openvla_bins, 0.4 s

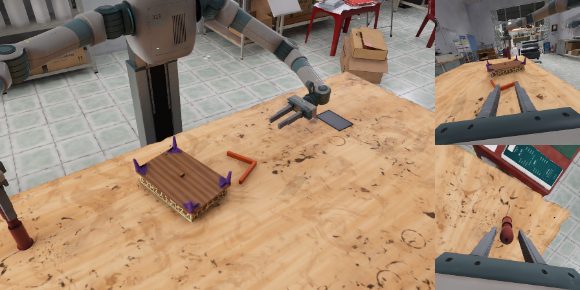R -610 186 998, 0 79 62, -81 -36 46, 60. L 243 -93 1434, -82 49 -31, -56 -52 65, 40. Base. Camera 1684, 0 -79 -62

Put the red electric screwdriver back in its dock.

127 90 99 128 128 128 120 128 128 128 128 128 128 80 128 128 128
